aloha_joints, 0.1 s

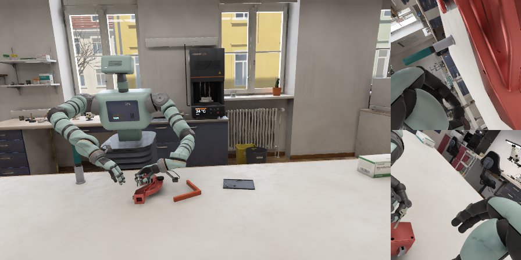R joints 92 25 -95 61 111 -17 12, 626 90 113, 1 36 -93, 73 64 25, 56, tips 13 5 104, 18 73 105, 3 74 105. L joints 45 37 -25 63 144 -85 -135, 591 153 84, 63 -66 -41, 71 71 -5, 0, tips 16 -34 90, 16 -45 91, 6 -37 57. Torso joints 221. Base. Camera 1521 369 515, -97 5 -22, 6 100 -3
[0.787, 0.650, -0.439, 1.094, 2.509, -1.477, -2.357, 0.00, 0.016, -0.034, 0.090, 0.016, -0.045, 0.091, 0.006, -0.037, 0.057, 1.609, 0.433, -1.661, 1.064, 1.941, -0.294, 0.215, 0.69, 0.013, 0.005, 0.104, 0.018, 0.073, 0.105, 0.003, 0.074, 0.105, 0.221, 0.000, 0.000, 0.000]

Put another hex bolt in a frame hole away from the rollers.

[0.789, 0.637, -0.440, 1.078, 2.502, -1.475, -2.369, 0.01, 0.016, -0.036, 0.089, 0.016, -0.045, 0.090, 0.006, -0.036, 0.056, 1.610, 0.433, -1.663, 1.063, 1.940, -0.293, 0.217, 0.69, 0.013, 0.006, 0.104, 0.018, 0.073, 0.105, 0.003, 0.074, 0.105, 0.221, 0.000, 0.000, 0.000]
